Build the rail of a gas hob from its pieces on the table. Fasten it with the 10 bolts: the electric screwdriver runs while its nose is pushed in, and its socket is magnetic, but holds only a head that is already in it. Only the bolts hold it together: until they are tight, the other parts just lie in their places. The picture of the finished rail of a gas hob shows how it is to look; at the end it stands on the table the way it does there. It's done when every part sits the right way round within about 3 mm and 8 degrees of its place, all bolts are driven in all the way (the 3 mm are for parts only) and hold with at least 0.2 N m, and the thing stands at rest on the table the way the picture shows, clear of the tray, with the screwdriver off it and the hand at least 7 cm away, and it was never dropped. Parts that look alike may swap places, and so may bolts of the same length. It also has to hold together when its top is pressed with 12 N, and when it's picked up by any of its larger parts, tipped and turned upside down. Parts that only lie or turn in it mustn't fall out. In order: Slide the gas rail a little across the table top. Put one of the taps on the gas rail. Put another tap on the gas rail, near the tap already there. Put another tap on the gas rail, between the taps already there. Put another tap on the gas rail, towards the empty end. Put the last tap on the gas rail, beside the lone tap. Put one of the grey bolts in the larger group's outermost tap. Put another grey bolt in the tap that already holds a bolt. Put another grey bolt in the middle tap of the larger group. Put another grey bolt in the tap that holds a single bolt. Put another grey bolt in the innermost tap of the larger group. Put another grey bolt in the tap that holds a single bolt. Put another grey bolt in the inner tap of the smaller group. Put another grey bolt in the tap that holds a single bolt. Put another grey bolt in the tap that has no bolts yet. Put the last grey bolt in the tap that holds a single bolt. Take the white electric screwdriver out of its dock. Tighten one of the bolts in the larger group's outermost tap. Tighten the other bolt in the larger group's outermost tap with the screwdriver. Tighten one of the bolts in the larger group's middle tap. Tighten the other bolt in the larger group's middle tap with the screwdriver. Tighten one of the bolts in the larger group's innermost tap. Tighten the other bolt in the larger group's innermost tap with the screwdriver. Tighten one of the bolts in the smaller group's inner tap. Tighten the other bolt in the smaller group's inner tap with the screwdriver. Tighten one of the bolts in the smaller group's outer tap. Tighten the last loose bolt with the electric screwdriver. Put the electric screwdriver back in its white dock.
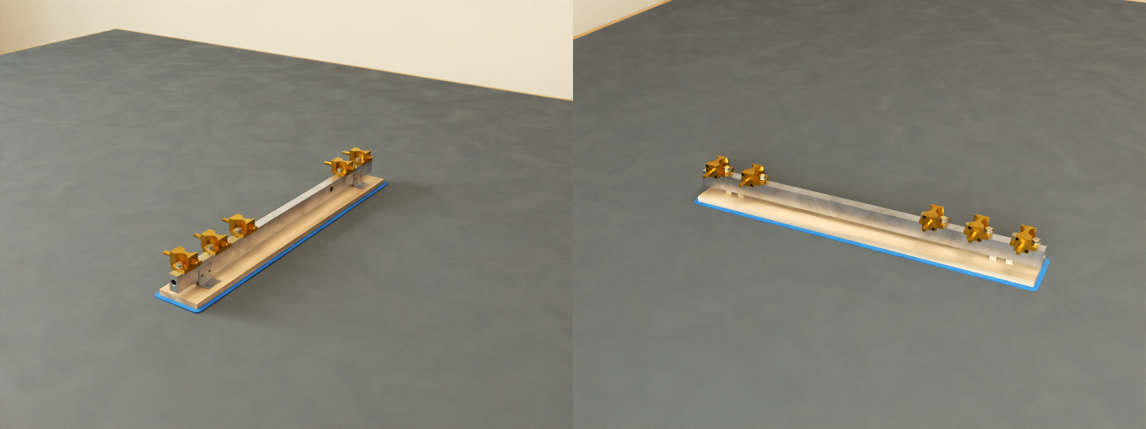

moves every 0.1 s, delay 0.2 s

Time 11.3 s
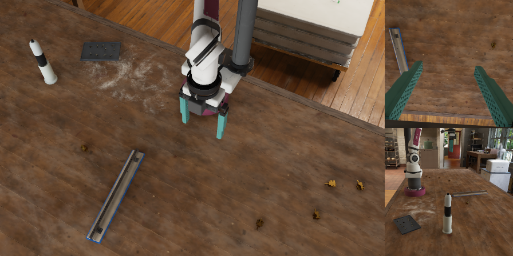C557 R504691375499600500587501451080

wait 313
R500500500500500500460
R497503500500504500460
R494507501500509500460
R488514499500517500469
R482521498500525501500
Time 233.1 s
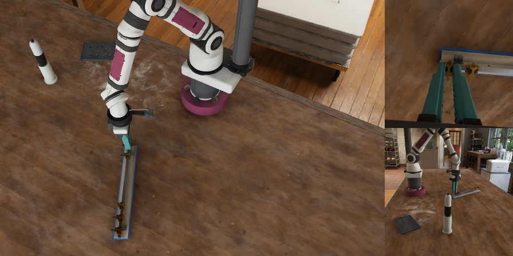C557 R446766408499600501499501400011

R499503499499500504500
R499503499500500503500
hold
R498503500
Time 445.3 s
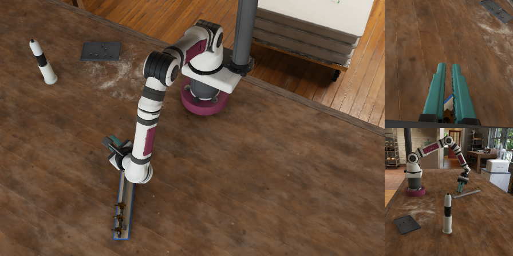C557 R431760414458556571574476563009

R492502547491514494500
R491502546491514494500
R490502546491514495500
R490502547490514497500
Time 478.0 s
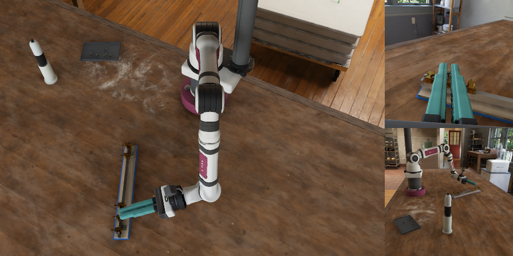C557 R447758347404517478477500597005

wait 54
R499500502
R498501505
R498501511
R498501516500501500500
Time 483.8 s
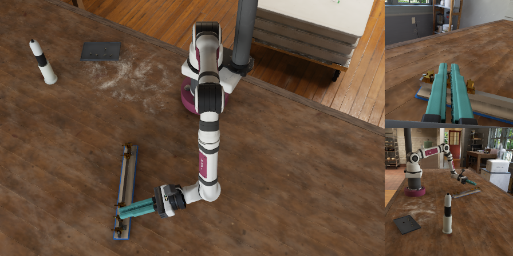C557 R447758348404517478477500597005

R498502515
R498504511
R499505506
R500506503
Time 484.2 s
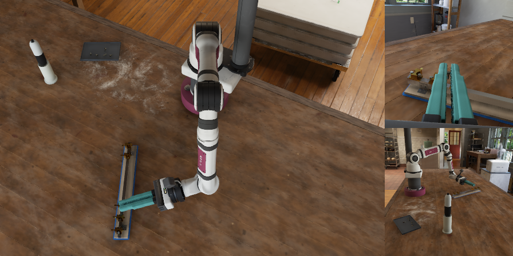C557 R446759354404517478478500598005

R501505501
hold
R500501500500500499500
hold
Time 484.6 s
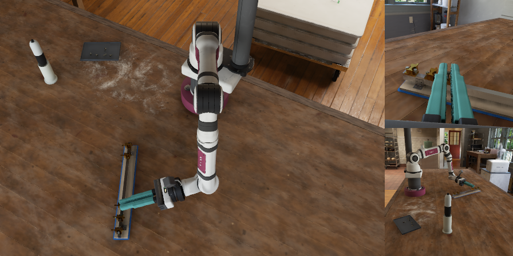C557 R446761354404517478478500598005

hold
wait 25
R500500500500500501500
R500501500
R500501500500500502500
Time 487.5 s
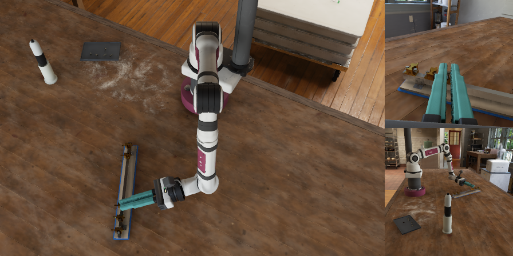C557 R446761354404518478478500598005

R500501500500500503500
R500501500500500503500
R500502500500499502500
hold
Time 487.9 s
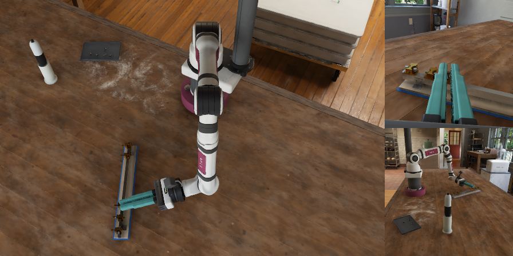C557 R446762354403515479478500598005

R500501500
R500501500
R500501500
hold
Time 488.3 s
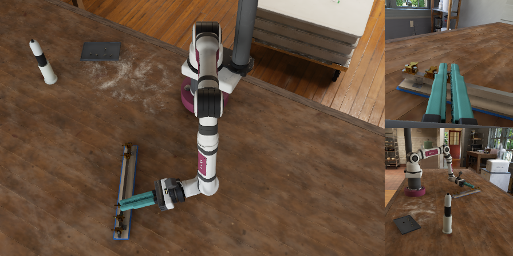C557 R446762354403513478478499597005

hold
hold
hold
hold
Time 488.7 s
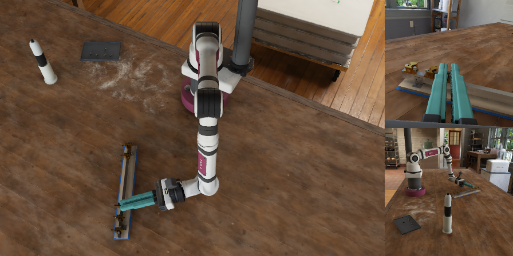C557 R446762354403513478478499597005

hold
R500501500500500500514
R500501500500500500505
hold
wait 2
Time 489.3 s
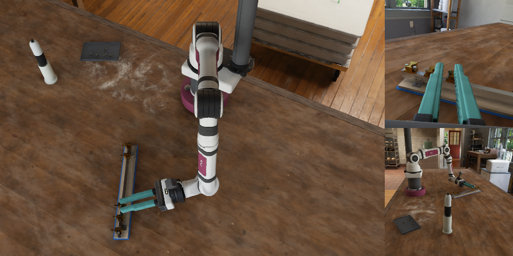C557 R446763355403513478478499597019

hold
hold
hold
hold
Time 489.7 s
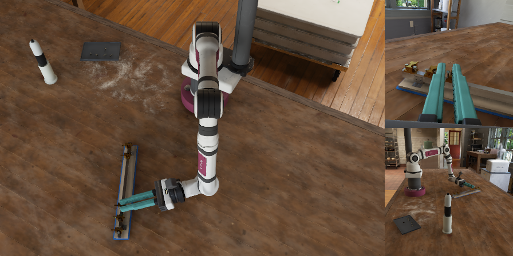C557 R446763355403513478478499597010

hold
hold
hold
hold
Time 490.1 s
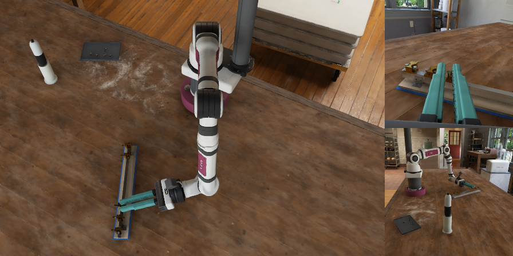C557 R446763354403513478478499597010

hold
hold
hold
hold
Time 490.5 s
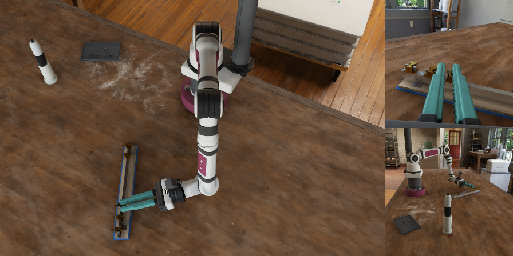C557 R446763355403513478478499597010

hold
hold
hold
hold
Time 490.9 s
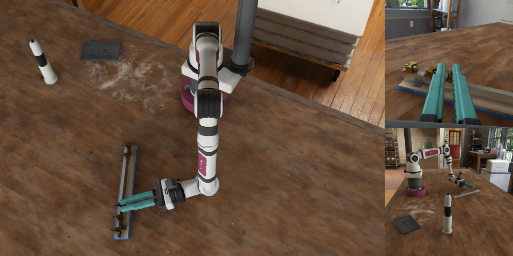C557 R446763355403513478478499597010

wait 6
R499498501
R499496504
R499494508
R498493513
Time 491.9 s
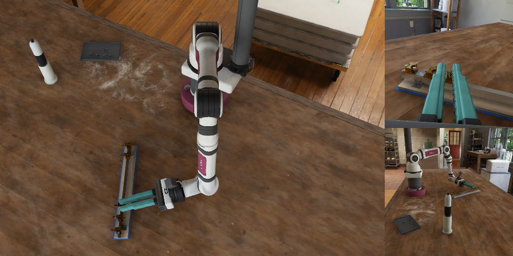C557 R446762355403513478478499597010

R496495517
R495497518
R495497516
R496497513
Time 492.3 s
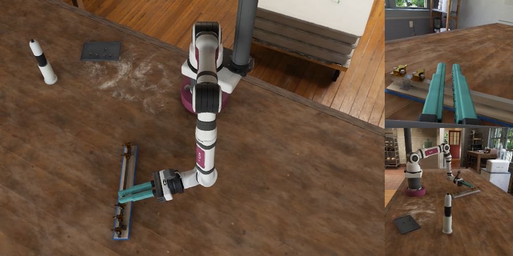C557 R444760362404513477477499597010

R498498509
R499498505
R500499502
hold
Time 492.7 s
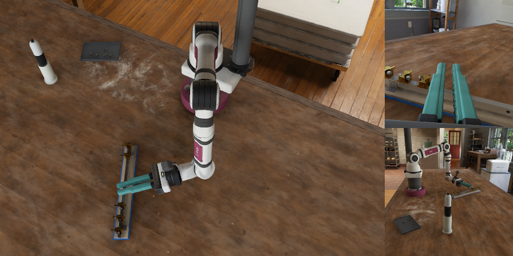C557 R443759366403513478477499597010

hold
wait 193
R500500500500501500500
R500498500
R500496500497504500510
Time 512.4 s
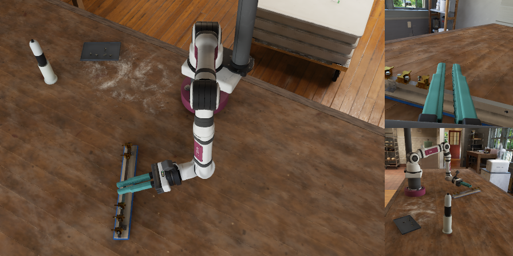C557 R443758366403513478478499598010

R500494499491509501500
R499493498485515501500
R499494498479522500500
R499496498474527499500
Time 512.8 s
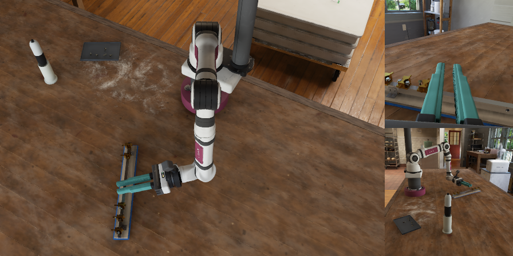C557 R443756366401511487488509599020

R499496498472530498500
R499497498472530496500
R499498497471529494500
R499498496471528493500
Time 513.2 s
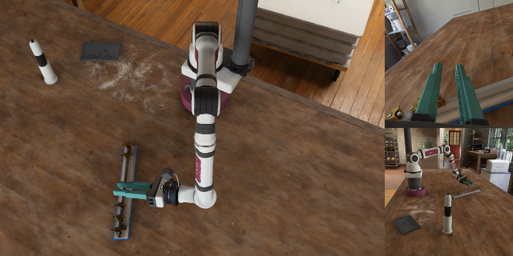C557 R442754365404515524529545584020

R499497496471527491500
R499498496472526490500
R499499495472526490500
R498501495472526490500
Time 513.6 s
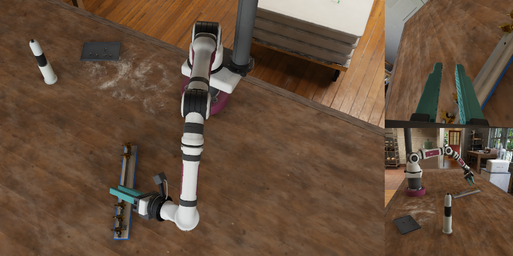C557 R442753364425543550563567538020

R498503496471526491500
R499505496471528493500
R500507495471532493500
R500508495471535494500
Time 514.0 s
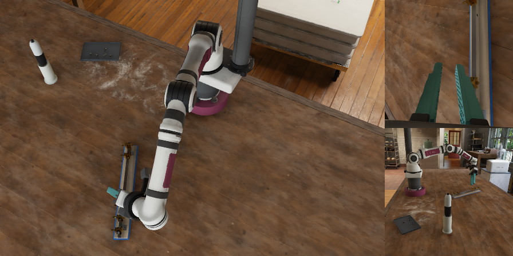C557 R441754362454574549576561480020

R499507496472538494500
R498504496476534495500
R499502498487519497500
hold
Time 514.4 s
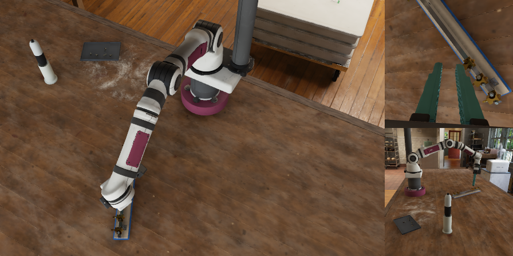C557 R441757360483594530553534422020

R500500500
hold
hold
hold
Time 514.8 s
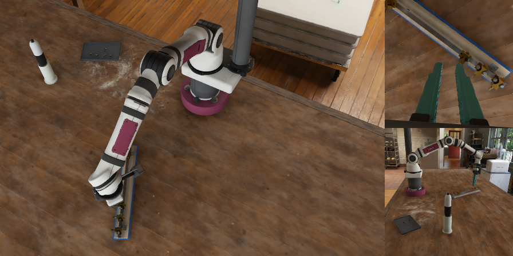C557 R441758360487596525545528415020

hold
R500501500496507499500
R500505498487523497500
R500508496482532496500
R499508496484529496500
R499507498489521497500
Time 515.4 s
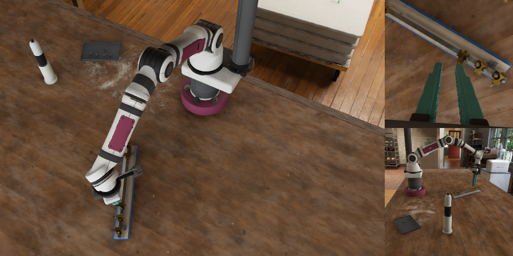C557 R441759359494599515525516404020

R500506499494511498500
R500504499
R500502500499501500500
hold
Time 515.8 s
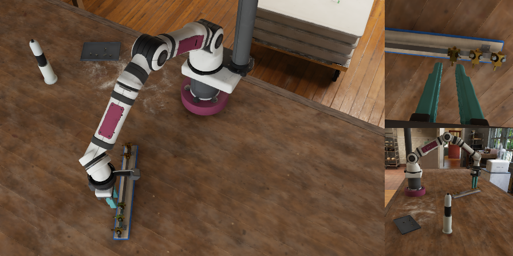C557 R441762359500600501499501400020

hold
hold
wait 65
R500501499
R499503498
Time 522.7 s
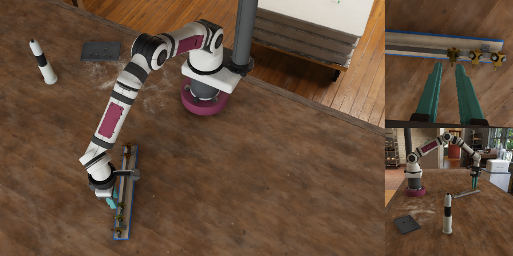C557 R441763359500600501499501400020

R499504498
R499504499
R500504499
R500503500
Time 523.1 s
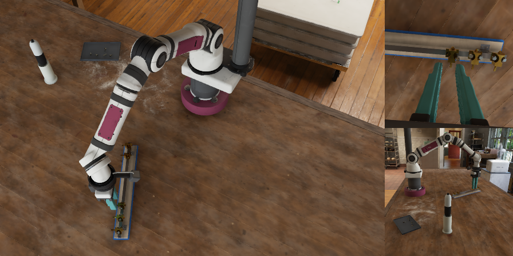C557 R441764358500600501499501400020

hold
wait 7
R501501500
hold
R502500500
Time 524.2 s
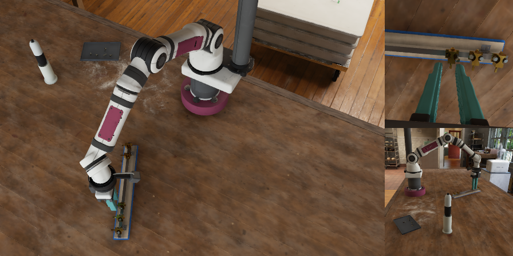C557 R441765358500600501499501400020

R502500501
R502500500
R502499500
hold
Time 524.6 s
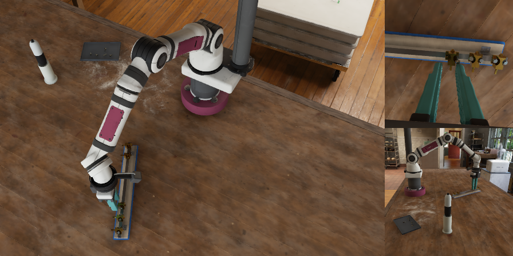C557 R441765358500600501499501400020

R501500500
hold
R501500500
R501500499
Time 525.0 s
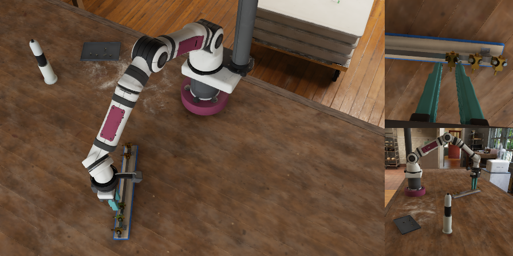C557 R442765358500600501499501400020

hold
hold
hold
hold
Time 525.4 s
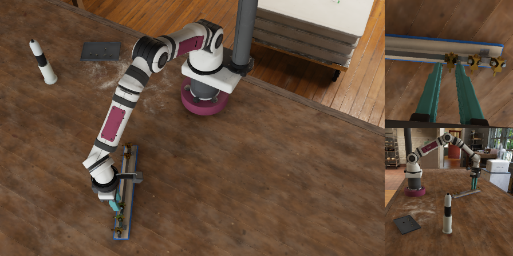C557 R442765358500600501499501400020

hold
hold
hold
hold
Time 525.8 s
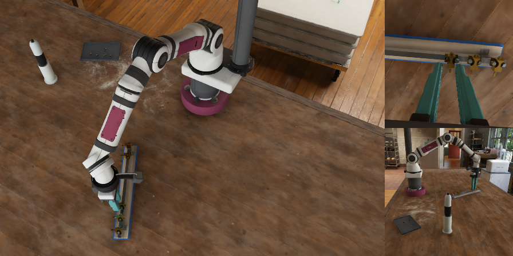C557 R442765358500600501499501400020

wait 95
R500498500
R500496500
R500491504500499500500
R499487509500497500490
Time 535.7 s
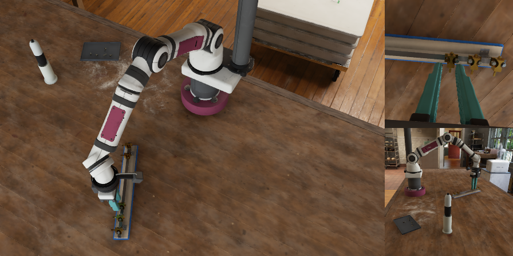C557 R442765358500600501499501400020

R497489519500495500500
R495492529500492500500
R493496539501490500500
R492500547501488500500
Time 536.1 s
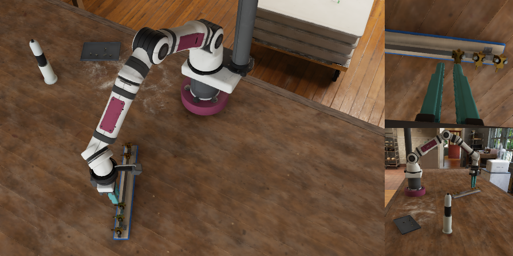C557 R442760364500600500505500400010

R491502549501487500500
R490502549501487500500
R489503550502487500500
R490504551502487500500
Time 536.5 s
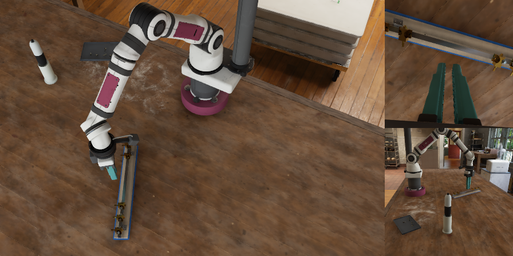C557 R438760384499600499523500403010

R490503551501487500500
R490501552501487500500
R491501552502488500500
R492501552502488500500
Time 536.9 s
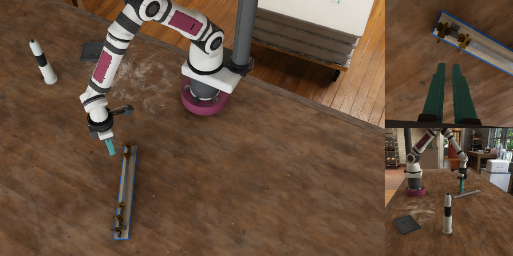C557 R433761406500600499542499409010

R491500552502487500500
R489499552502487501500
R490500552502487501500
R491501551502487500500
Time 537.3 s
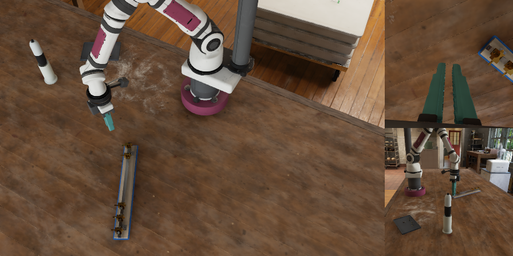C557 R429761428500600499558500419010

R490502551502487500500
R490502551501487500500
R490502550501487500500
R490502549502487500500
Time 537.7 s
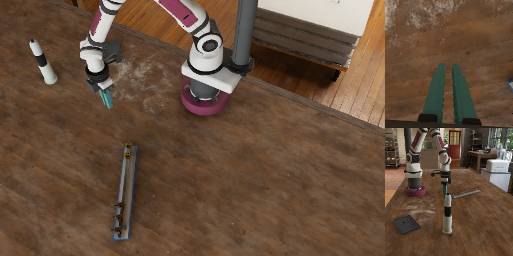C557 R425761450500600499573500431010

R492503548502487501500
R493503549502487501500
R492502551502488500500
R489501552502488500500
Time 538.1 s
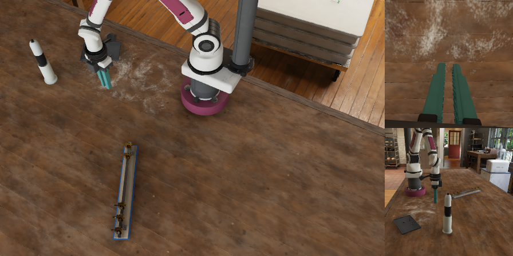C557 R421762471499600499585500447010

R487502551502487500500
R488503551502487500500
R489503551501487501500
R491502551501487501500
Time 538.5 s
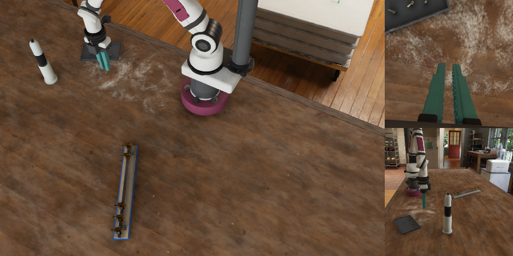C557 R417763493500600499593499464010

R491503550502488500500
R492505547502489500500
R494508537501491501500
R495510526501493501500
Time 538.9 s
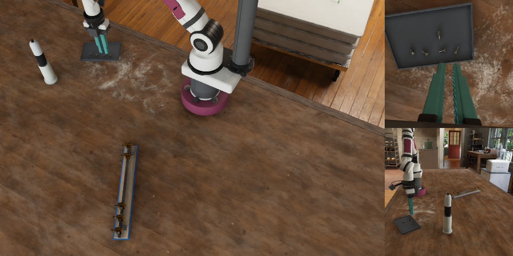C557 R412764515500600499598500482010

R497509514502496500500
R499507505
R499504501
hold
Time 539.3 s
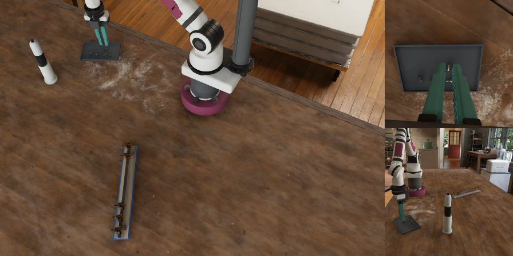C557 R411768524500600500600500490010

hold
hold
hold
hold
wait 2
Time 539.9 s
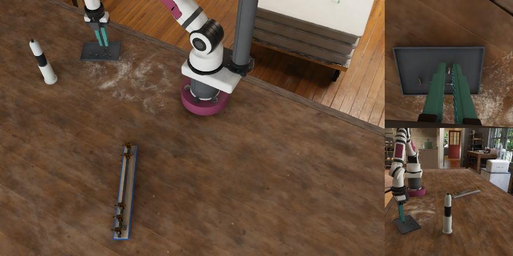C557 R411769524500600500600500490010

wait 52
R501501500500499500500
R501503501
R501505502500499500500
R501507502499498500500
R501506501
R500505501
